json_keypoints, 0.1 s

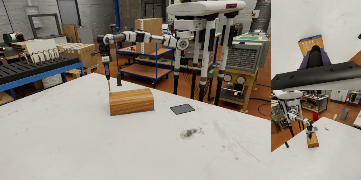R 894 -63 275, 0 -1 -100, -41 -91 1, 31. Base. Camera 1323 1011 661, -47 -77 -42, -84 54 -5
{"arm": {"points": [894.3, -62.4, 394.9, 904.7, -39.9, 274.8, 884.1, -86.4, 275.1]}, "base": [0.0, 0.0, 0.000]}

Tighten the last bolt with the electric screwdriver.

{"arm": {"points": [894.0, -62.6, 392.5, 898.3, -54.2, 272.5, 890.2, -72.4, 272.6]}}
